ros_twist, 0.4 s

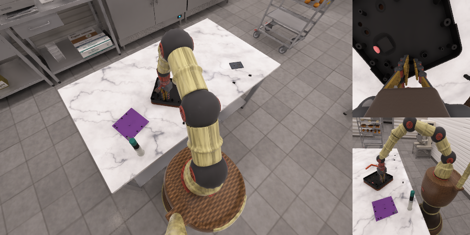R 613 -220 49, 0 0 -100, -96 -29 0, 14. Base. Camera 31 147 982, 38 -30 -88, -62 -78 0

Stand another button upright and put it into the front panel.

twist: {linear: {x: 0.000, y: -0.001, z: -0.007}, angular: {x: 0.00, y: 0.00, z: 0.00}}
gripper: {position: 0.009}
cmd_vel: {linear: {x: 0.000, y: 0.000}, angular: {z: 0.000}}
